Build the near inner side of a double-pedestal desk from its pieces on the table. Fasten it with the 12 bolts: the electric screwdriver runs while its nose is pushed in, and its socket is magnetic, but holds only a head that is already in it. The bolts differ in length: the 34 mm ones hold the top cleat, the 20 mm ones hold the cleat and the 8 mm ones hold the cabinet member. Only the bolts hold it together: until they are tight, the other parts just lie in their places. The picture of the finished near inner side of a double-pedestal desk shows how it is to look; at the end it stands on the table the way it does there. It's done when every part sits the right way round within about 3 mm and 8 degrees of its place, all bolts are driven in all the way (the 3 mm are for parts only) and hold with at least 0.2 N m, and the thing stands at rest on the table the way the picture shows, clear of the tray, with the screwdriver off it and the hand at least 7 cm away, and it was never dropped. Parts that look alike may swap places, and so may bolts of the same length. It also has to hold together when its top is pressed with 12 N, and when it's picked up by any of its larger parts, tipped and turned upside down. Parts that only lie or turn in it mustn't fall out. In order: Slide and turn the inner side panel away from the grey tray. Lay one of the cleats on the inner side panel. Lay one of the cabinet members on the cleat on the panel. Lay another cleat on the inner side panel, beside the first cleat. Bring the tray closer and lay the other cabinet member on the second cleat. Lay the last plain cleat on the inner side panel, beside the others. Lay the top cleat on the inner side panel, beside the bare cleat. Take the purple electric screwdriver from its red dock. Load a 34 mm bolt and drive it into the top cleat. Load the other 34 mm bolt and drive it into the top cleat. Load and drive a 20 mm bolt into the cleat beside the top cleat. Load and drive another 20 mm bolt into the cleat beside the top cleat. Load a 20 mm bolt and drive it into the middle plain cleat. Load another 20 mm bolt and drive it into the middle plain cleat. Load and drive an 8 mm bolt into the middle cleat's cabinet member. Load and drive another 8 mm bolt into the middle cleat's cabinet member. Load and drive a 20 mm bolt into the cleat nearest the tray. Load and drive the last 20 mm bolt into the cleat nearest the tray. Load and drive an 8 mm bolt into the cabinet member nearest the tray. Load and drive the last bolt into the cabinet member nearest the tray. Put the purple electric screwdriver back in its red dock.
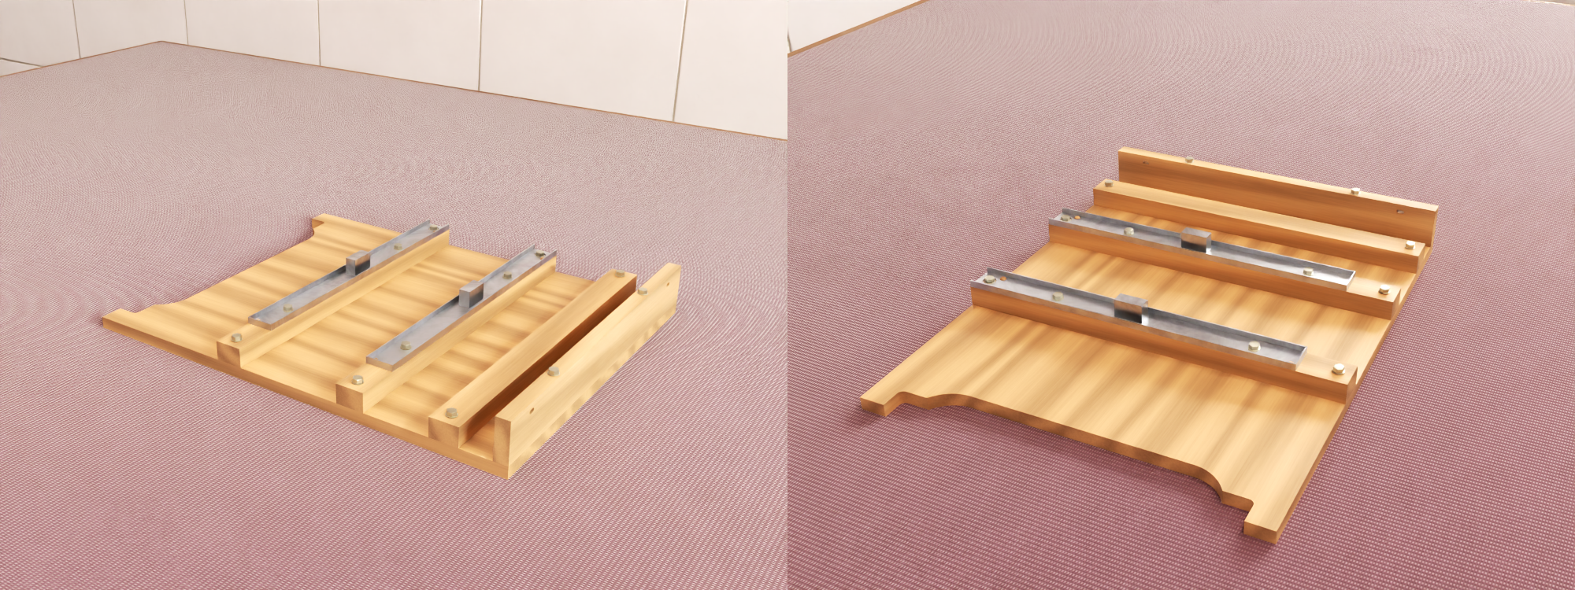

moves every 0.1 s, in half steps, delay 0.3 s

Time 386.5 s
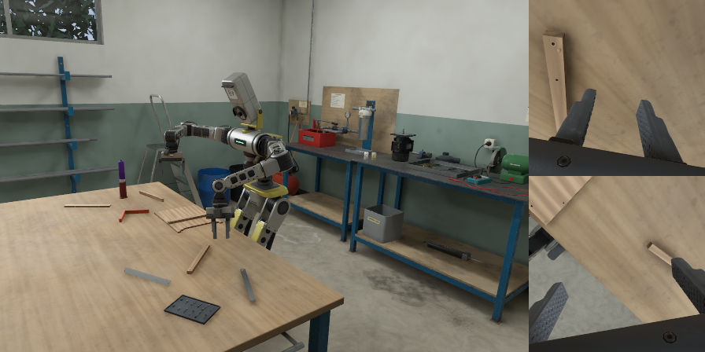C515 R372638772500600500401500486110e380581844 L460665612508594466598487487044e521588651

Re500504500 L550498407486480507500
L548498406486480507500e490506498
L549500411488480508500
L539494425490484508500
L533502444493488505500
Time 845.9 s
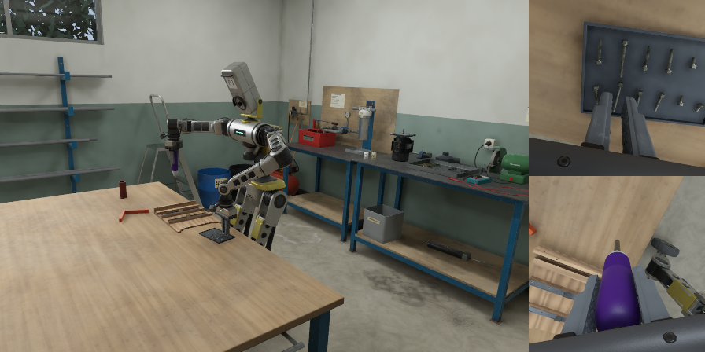C515 R375620773500600501530499595034e379577844 L458676656501600500435500576012e519583651

L498506500
L500506500
L500506500
L500506500
L500506502
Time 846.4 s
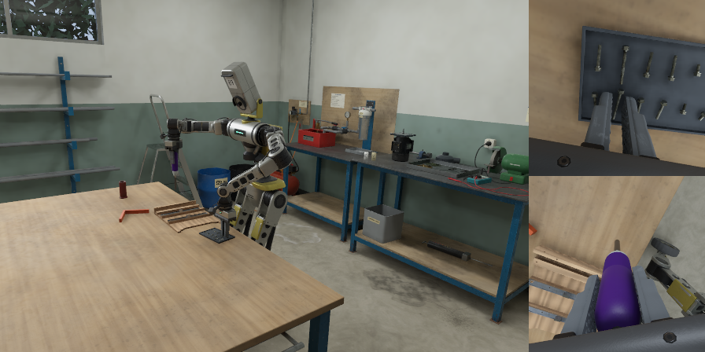C515 R375620773500600501530499595034e379577844 L458678656501600500435500576012e518584651

L500508500e494498499
L500500500
hold
hold
hold
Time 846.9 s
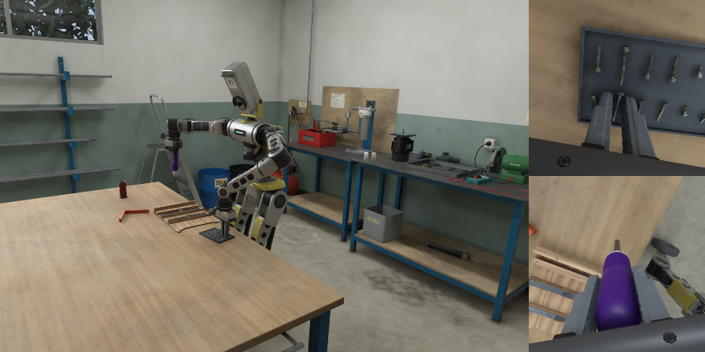C515 R375620773500600501530500595034e379578844 L458679656501600500435500576012e517584651

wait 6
L500502502
L500502502500500500488
hold
L502502500
hold
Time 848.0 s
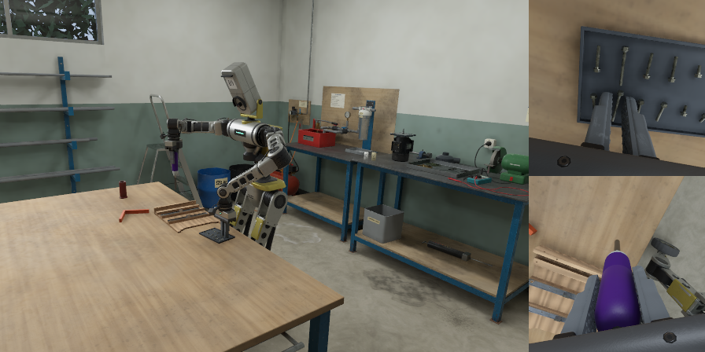C515 R375620773500600501530500595034e379578844 L458679656501600500435500576002e517584651

hold
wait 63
R504496493500498500500 L500496500
R509496486500494500500 L500488498
R517494471500488500500 L496478501502504502500
R524492458500482500500 L492470506505508507500
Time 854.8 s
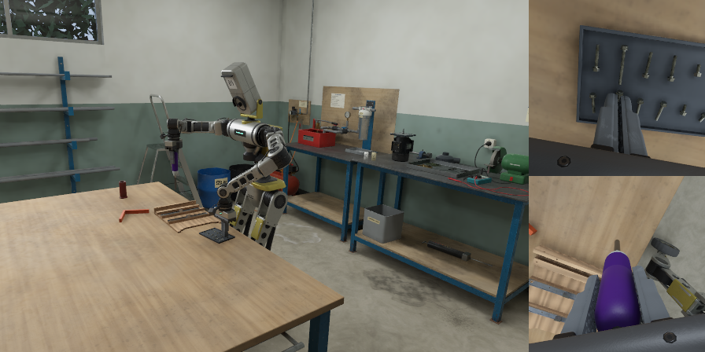C515 R375620773500600501530499595034e379578843 L458679656501600500435501576001e517584651

R533490444500476500500 L484464515509516514500
R542488433500472500500 L476464523516524522500
R548488425500468500500 L465468535520534529500
R550488421500466500500 L455474545524542538500
R551486419498464500500e493482410 L451482553526548547500
